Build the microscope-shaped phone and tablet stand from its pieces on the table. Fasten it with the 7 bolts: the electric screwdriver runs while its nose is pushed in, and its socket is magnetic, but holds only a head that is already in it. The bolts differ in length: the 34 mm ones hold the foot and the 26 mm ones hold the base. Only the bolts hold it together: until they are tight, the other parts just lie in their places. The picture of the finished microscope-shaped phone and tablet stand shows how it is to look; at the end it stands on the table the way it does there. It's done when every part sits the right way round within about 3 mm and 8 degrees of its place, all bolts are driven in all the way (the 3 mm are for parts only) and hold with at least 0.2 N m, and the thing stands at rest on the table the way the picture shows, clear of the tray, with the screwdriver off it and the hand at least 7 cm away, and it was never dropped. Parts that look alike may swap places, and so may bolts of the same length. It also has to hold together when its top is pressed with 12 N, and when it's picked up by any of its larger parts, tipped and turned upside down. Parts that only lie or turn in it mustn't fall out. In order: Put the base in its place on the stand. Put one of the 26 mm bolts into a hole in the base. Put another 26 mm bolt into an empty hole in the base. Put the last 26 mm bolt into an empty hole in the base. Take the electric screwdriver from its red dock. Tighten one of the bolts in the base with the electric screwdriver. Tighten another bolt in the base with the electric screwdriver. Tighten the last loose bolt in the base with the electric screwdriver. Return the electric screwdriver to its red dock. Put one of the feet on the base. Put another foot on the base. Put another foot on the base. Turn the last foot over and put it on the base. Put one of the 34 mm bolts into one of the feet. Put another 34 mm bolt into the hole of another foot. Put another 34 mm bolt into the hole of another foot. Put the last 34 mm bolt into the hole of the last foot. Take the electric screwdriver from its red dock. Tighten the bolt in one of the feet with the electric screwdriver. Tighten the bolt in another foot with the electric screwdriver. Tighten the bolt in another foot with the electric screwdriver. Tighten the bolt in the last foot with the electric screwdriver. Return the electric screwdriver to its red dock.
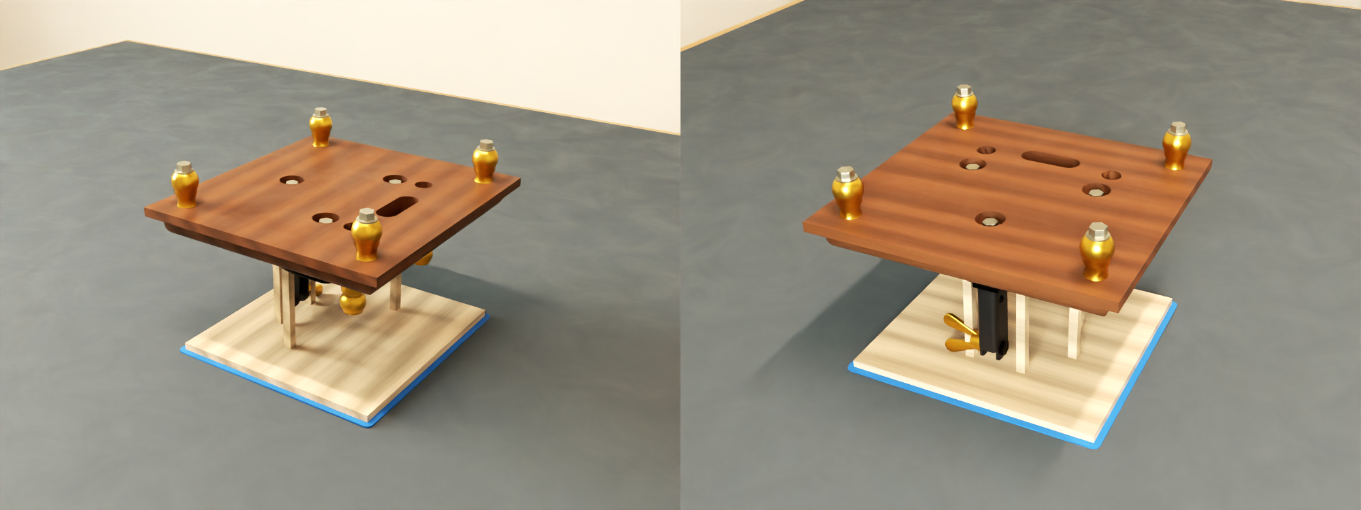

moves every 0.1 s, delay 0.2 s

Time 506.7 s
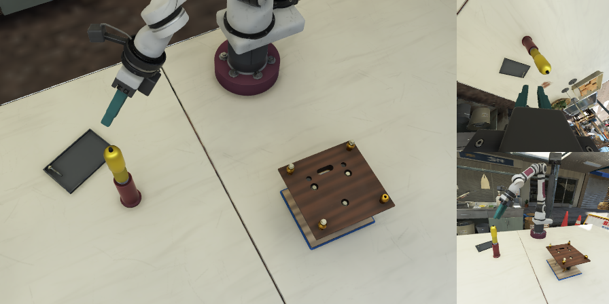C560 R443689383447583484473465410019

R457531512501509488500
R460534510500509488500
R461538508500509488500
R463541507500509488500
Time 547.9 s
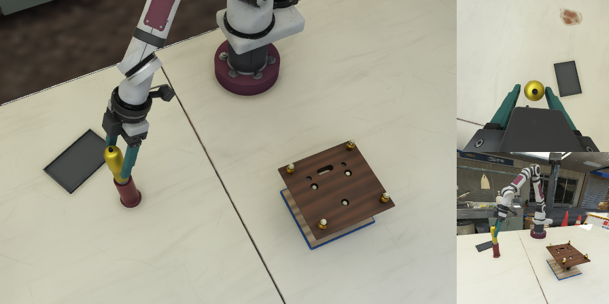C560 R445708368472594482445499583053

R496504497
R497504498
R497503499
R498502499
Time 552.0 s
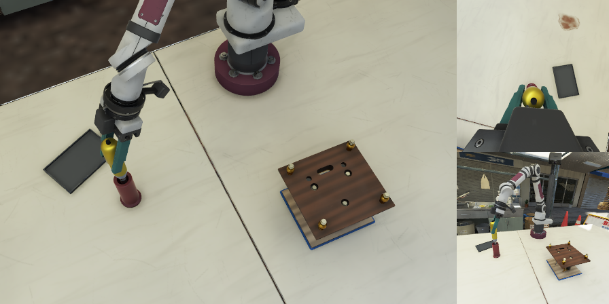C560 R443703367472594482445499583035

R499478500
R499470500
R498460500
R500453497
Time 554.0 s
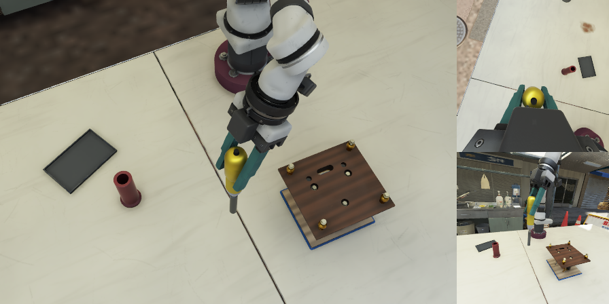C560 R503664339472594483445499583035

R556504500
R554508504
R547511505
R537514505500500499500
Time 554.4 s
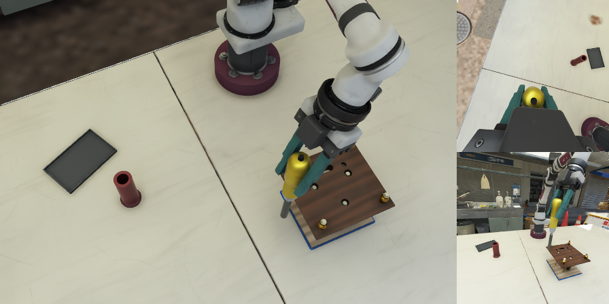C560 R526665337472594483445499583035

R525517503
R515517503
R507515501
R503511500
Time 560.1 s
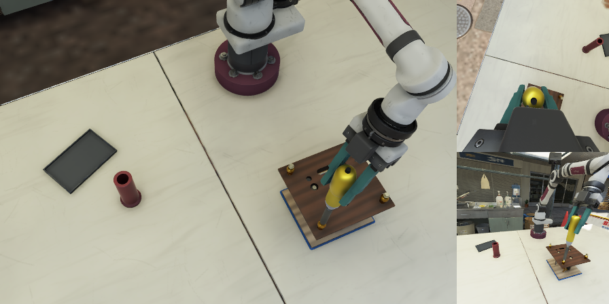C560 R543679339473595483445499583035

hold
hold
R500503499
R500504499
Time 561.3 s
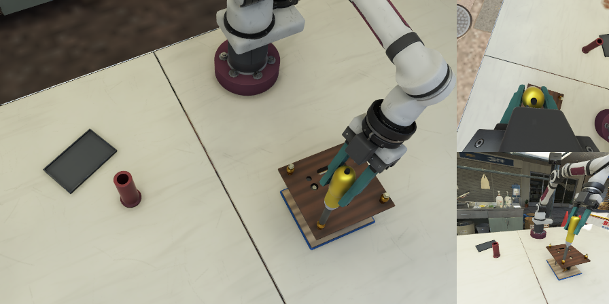C560 R543679339472594483445499583035

R500505499
R500504499
R501500500500500500500
hold
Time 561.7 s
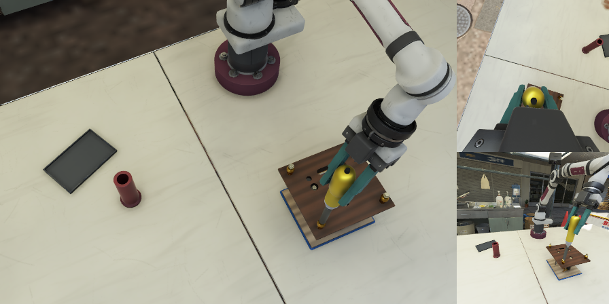C560 R543679340472594482444499583035

hold
R499503500
hold
hold
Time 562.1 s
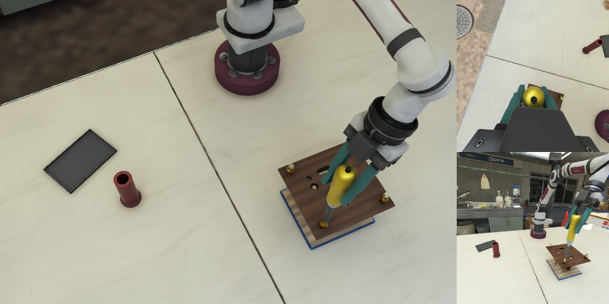C560 R543678339472594482444500583035

R500501500
R500500500
hold
hold
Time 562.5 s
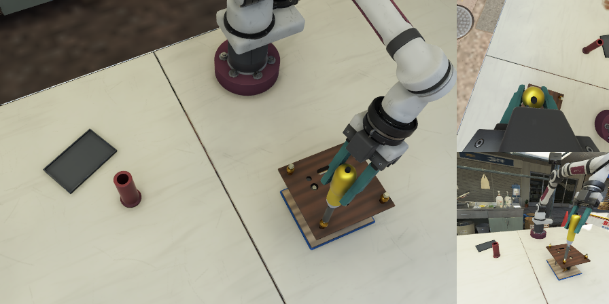C560 R543678339472594482444500583035

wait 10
R498503500499500501500
R498504500499500502500
R498504499
R499504499
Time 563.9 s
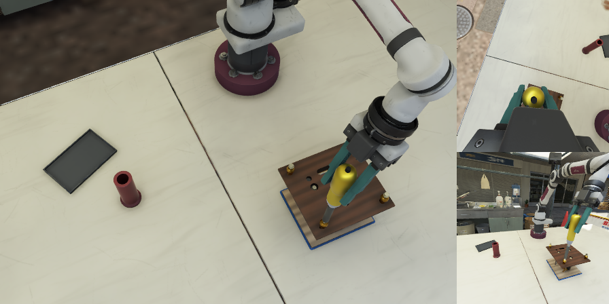C560 R543678339472594482444500583035

R499502500
R500503500
R500503500
R500504500
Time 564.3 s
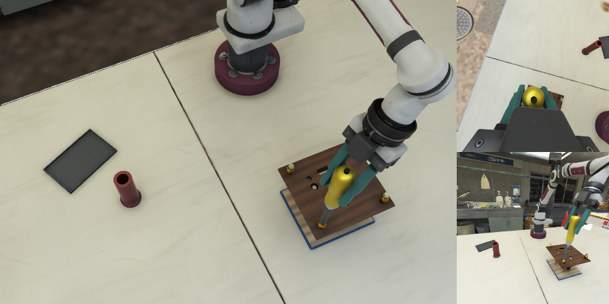C560 R543679339471594481444499583035

hold
R500504500500500500500
R499504501
hold
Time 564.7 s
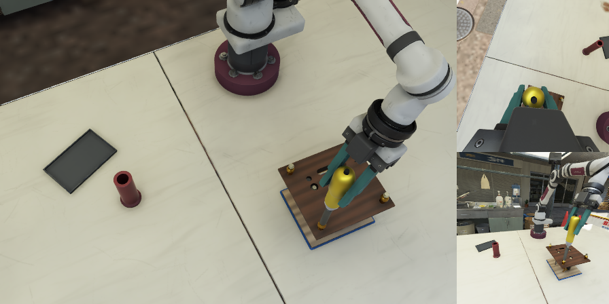C560 R543679339471594481444500583035

R500504500
R500504500
R500505500
hold
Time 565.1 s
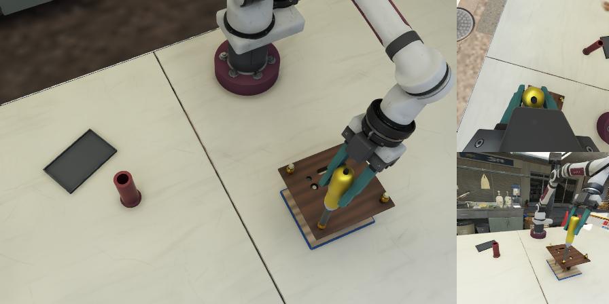C560 R543680339471594480444500583035

hold
hold
R499504500
R499505500
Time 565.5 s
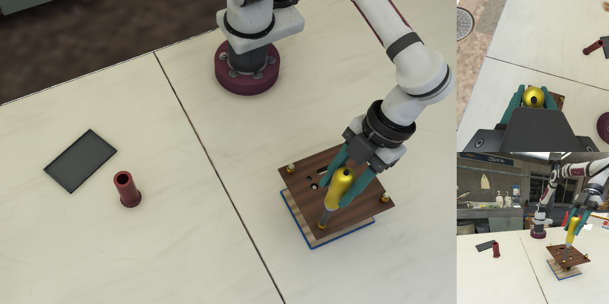C560 R543680339471594481444500583035

hold
hold
hold
hold
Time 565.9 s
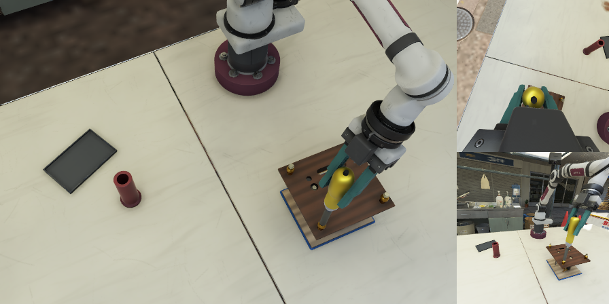C560 R543680339471594481444500583035

hold
R500505500
hold
hold
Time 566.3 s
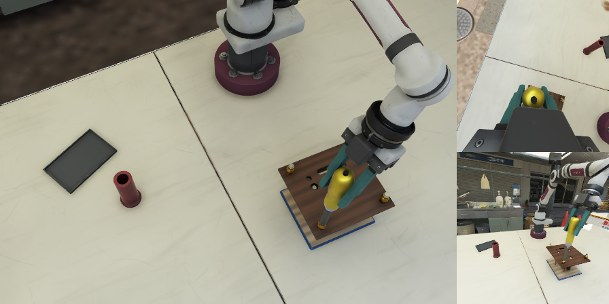C560 R543680339471594481444500583035

hold
hold
R499505500
hold
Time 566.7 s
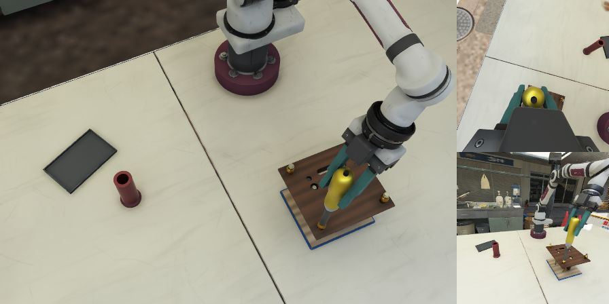C560 R543681339471594481444500583035

hold
hold
hold
hold
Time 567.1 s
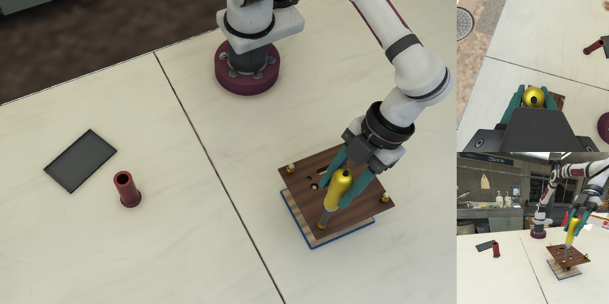C560 R543681339471594481444500583035

hold
R499505501
hold
hold
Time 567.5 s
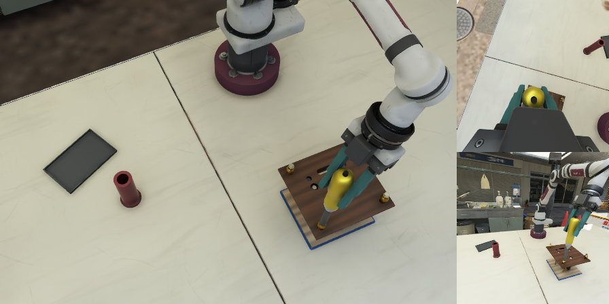C560 R543681339471594481444500583035

hold
R500504500
hold
hold
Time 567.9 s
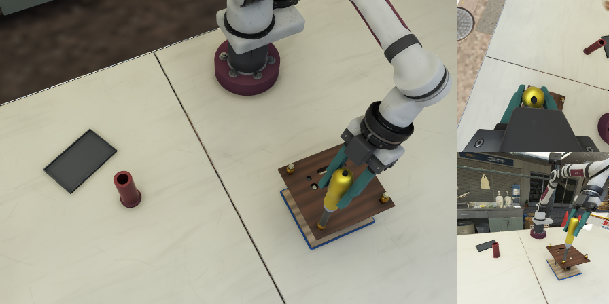C560 R543681339471594480444500583035

hold
hold
hold
hold
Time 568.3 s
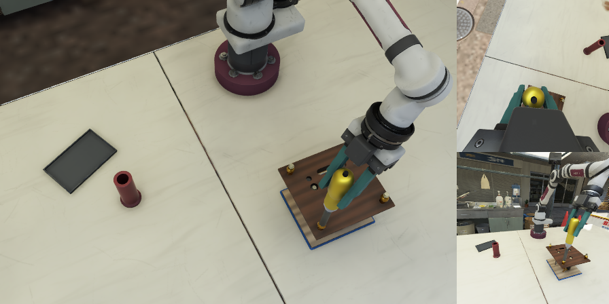C560 R543681339471594480444500583035

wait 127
R499501500
R499499500
R499498501
R499497501
R500497501
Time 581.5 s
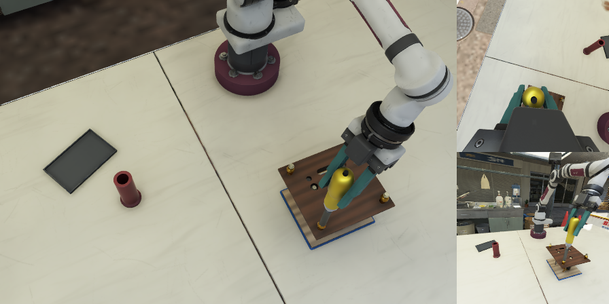C560 R543681339471594481444500583035

R500496501
R500495501
hold
hold
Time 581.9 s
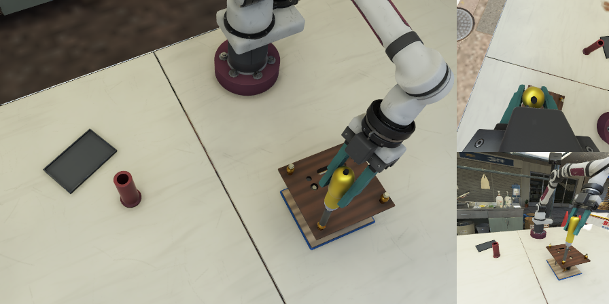C560 R543680339471594480444500583035

hold
hold
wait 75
R501495500
R501488500
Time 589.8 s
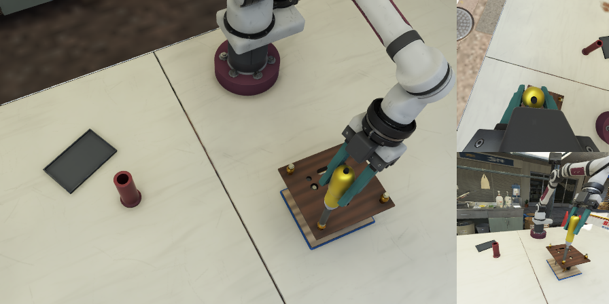C560 R543679339471594481444499583035

R509482503500499500500
R519479506500498500500
R531480510500497500500
R539484514500495500500
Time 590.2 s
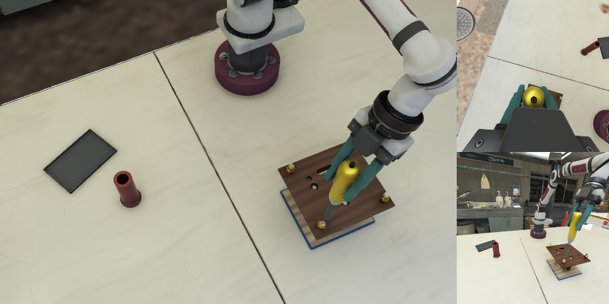C560 R545674340471594481443499582035

R545490518500494500500
R546495520500494500500
R542502519500494500500
R536508516500493499500
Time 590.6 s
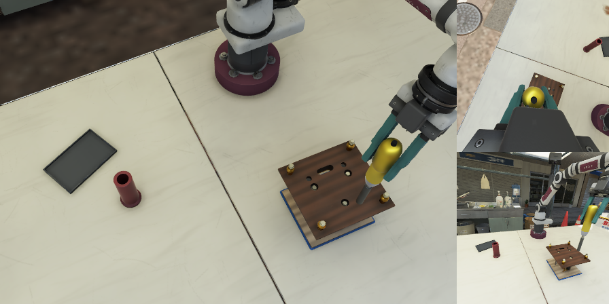C560 R561668346472594479438499578035

R526512512500494499500
R516513507500496499500
R507512504
R502511503501499500500
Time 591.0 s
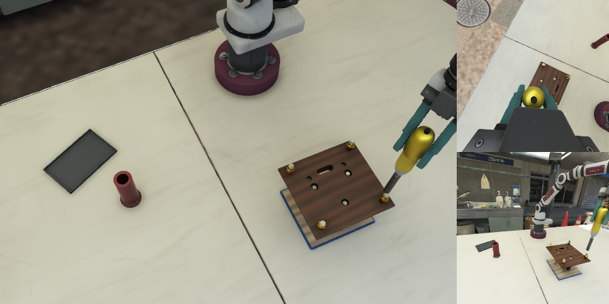C560 R575672352474594476432500573035

R500507501
hold
hold
hold
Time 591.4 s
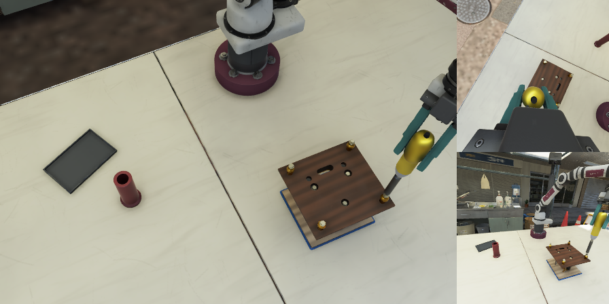C560 R576676353474594476431499572035

R500499501
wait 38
R501502499
R502504499
R502505499
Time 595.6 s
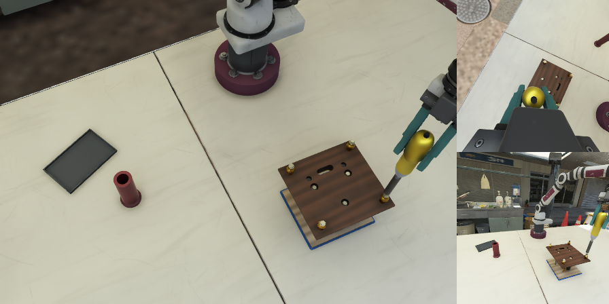C560 R576676353474594476431499572035

R501505500
R500505500
R500505501
R500504500
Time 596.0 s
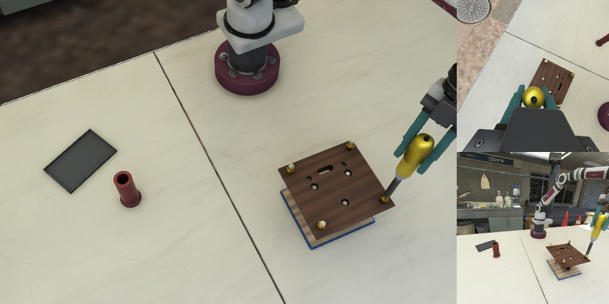C560 R576678353474594476431499572035

hold
hold
R500503500
hold
